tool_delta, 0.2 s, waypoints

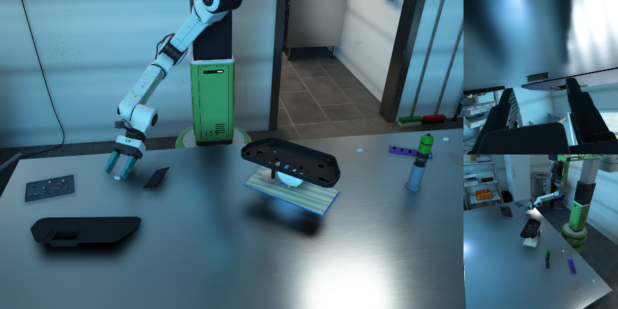R -381 817 1137, -36 50 -79, 91 0 -41, 54. Base. Camera 844, 0 55 84, 100 0 0

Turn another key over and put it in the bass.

R505500503500500500499 B500499500
